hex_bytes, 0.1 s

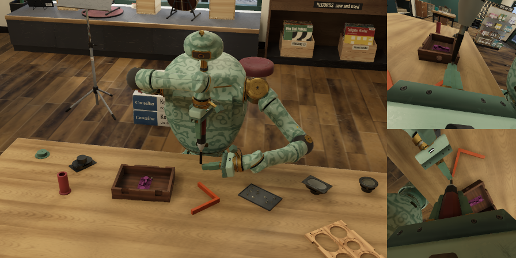R 35 840 1421, 0 100 -1, -45 -1 -89, 31. L 55 994 1416, -96 24 16, 17 0 99, 0. Base. Camera 1089, 0 50 87, 100 -1 0

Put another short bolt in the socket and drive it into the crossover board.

7FE8027DA800800800CE2800800800800800800FFF800800800
